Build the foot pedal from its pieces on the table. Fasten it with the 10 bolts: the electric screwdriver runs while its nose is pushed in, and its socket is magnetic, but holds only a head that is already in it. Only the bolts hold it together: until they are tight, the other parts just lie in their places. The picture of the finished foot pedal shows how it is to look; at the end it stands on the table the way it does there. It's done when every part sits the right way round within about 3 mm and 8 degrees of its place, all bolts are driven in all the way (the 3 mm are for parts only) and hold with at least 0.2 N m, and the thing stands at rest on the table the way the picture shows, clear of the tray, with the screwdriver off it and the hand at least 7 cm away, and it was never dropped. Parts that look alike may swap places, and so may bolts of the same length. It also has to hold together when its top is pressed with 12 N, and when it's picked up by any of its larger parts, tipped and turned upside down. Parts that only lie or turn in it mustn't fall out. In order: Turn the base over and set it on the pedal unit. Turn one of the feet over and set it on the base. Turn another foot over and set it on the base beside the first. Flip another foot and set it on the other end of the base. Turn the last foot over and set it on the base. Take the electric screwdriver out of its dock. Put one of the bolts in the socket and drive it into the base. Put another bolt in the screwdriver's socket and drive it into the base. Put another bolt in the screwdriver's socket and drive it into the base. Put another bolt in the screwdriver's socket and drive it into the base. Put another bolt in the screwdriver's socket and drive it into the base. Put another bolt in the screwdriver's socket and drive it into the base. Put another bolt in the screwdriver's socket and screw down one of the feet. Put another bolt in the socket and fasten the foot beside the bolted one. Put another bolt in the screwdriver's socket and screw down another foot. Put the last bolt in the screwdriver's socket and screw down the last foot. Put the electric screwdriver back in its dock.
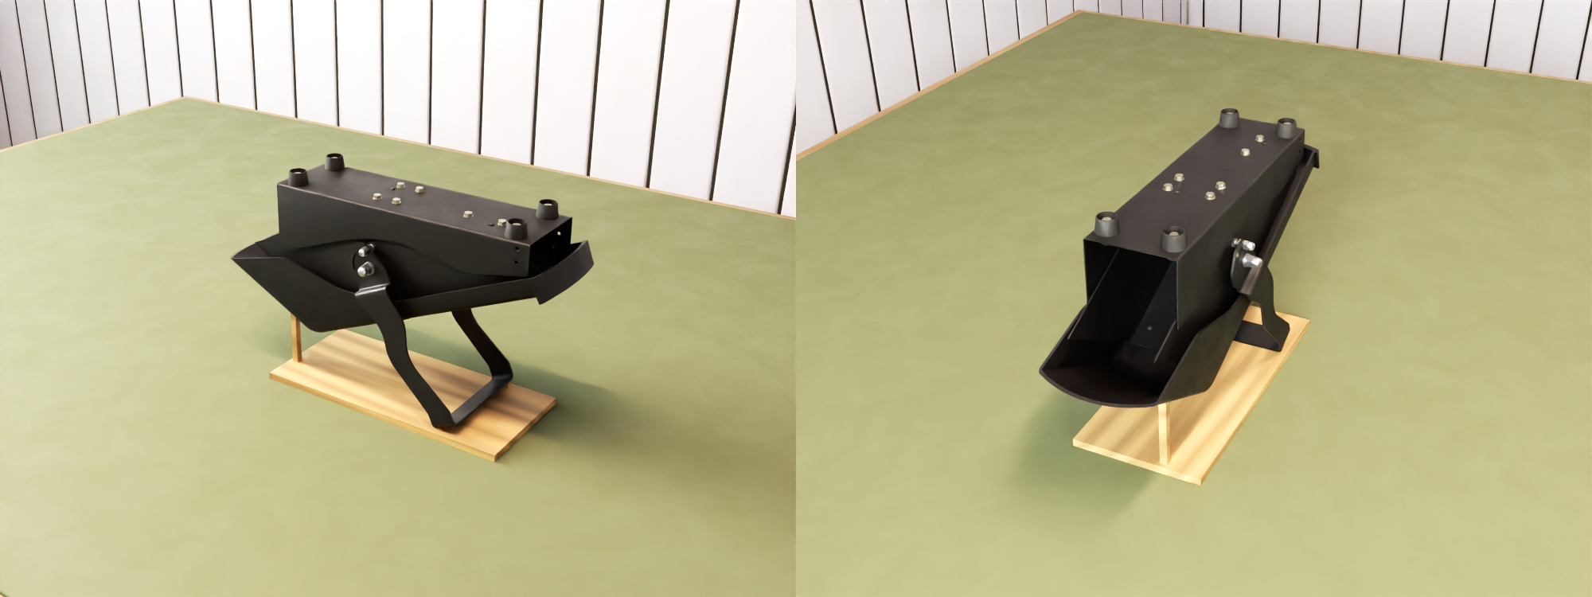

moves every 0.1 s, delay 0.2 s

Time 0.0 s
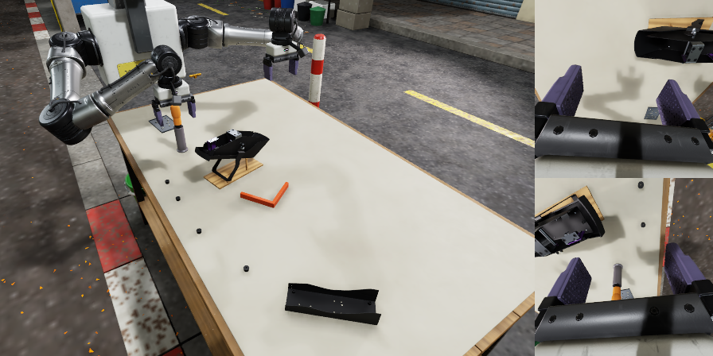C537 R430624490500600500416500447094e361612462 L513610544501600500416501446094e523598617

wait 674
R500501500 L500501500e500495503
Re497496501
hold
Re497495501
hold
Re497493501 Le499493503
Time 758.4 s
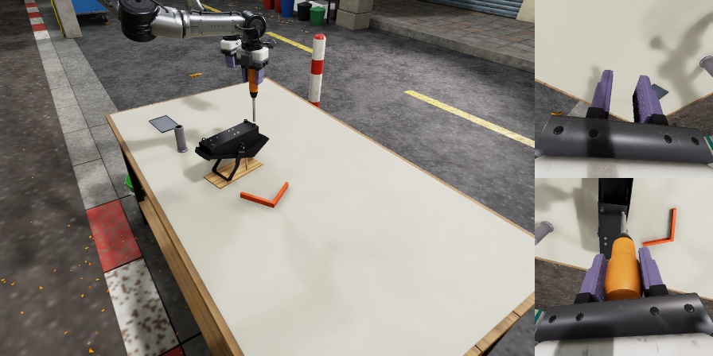C537 R489608530500600501589500454037e413552502 L463628623501600500453501412028e421597691

R500486501
R499495501
hold
hold
hold
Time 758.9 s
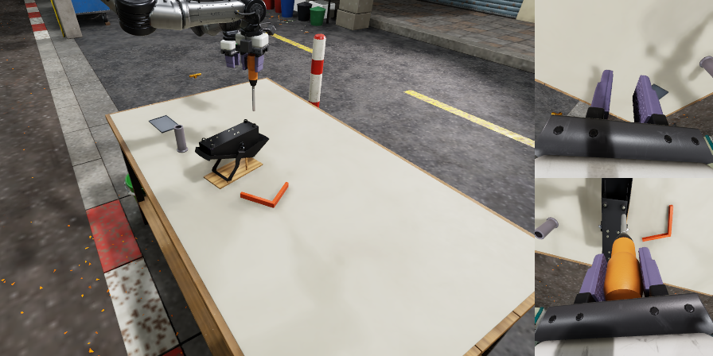C537 R489598531500600501589500454037e414548500 L463628623501600501453501412028e421598690

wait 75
R499499500500499500500
R495499501500496500500
R488499504500492500500
R475499509500483500500
R462500514500475500500
R454500515500471501500
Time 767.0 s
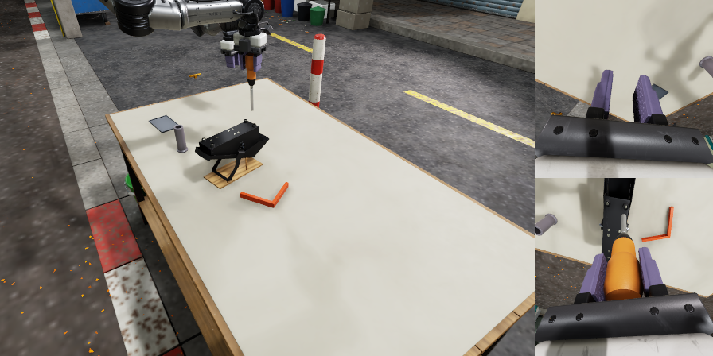C537 R487598531500600501591500459037e412548498 L463628623501600501453501412028e421598691

R452499515500468501500e479500478
R451498514500467500500
R450499513500467500500
R449500515500467501500
R449500517500467501500
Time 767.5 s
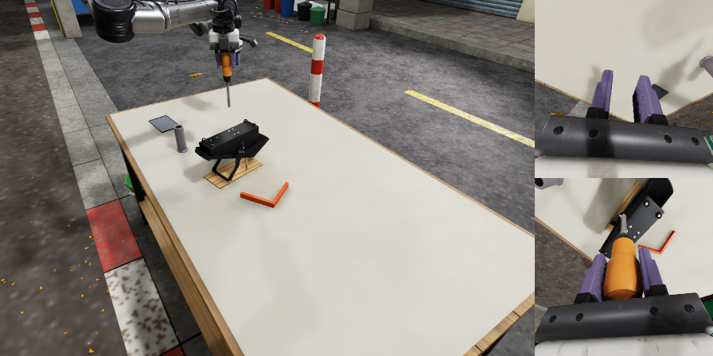C537 R464598539500600500599500512037e401549487 L463628623501600500453501412028e421598691

R450500518500467501500
R451500518500467501500
R453499517500469501500
R454500516500470501500
R454500516501469501500
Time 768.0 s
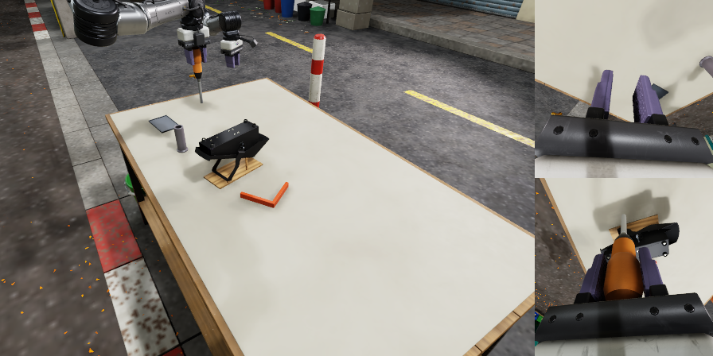C537 R437599549499600500575501567037e392550481 L463628623501600500453501412028e421598690

R456502515501470500500
R463508512500475500500
R473515508500482501500
R486522504500490501500
R494528501
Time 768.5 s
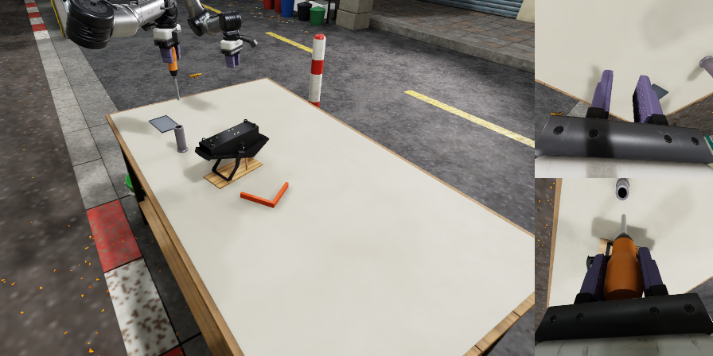C537 R414600557500600500530501595037e389551479 L463628623501600500453501412028e421598690

R498531500500499500500
R499531501
R499530500
R499526500
R499517500
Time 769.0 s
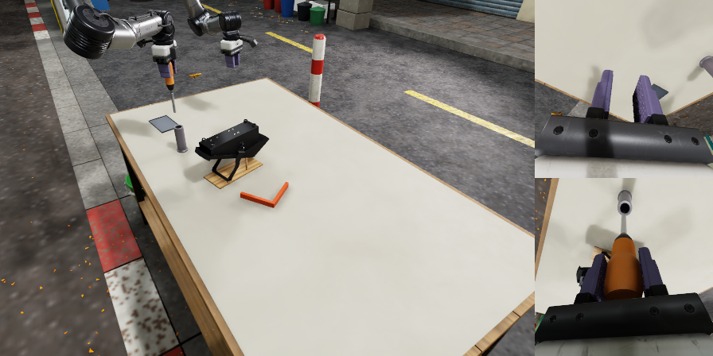C537 R410615558499600500521501598037e386558481 L463628623501600501453501412028e421598690

R500508501
R500503501
R500500500
hold
hold
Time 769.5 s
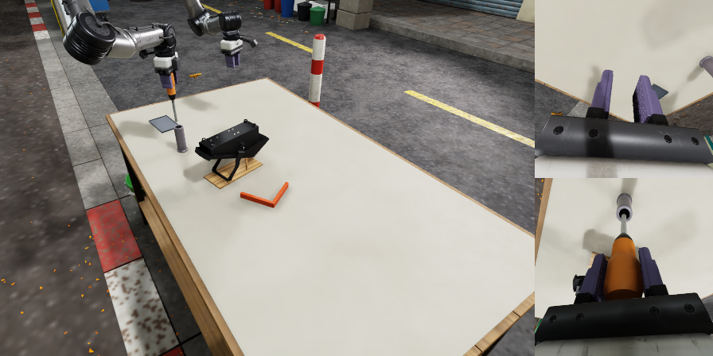C537 R410624558499600500521501598037e384562483 L463628623501600501453501412028e421598690

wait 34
R500500500
R500502500
R501506500
R502511500
R502515500
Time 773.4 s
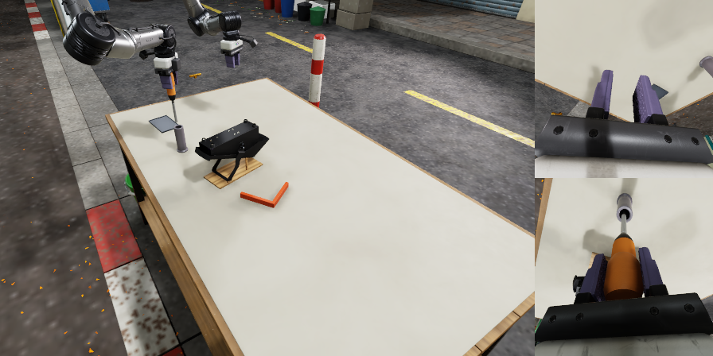C537 R410625558499600500521501598037e384563483 L463628623501600501453501412028e421598690

R501519500
R500522500
R499526500
R499527500
R500527500
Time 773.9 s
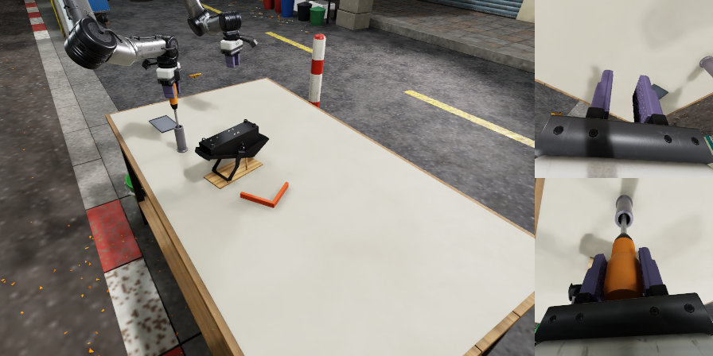C537 R410635558499600500521501598037e383566485 L463628623501600501453501412028e421598690

R500526499
R500525499
R500521500
R500515501
R500511500
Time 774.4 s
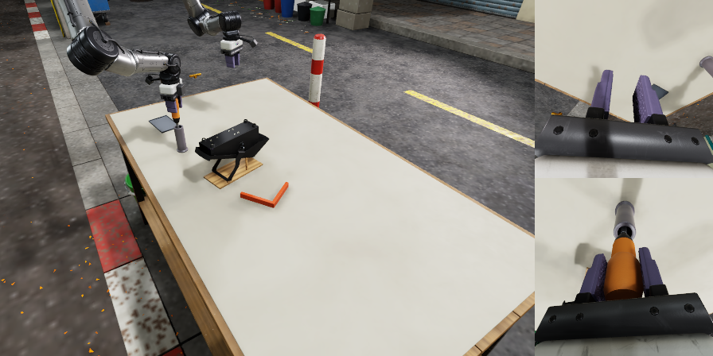C537 R410650558499600500521501598037e381572489 L463628623501600501453501412028e421598690

R501508499
R501505499
R501505500
R500504501
R500502501
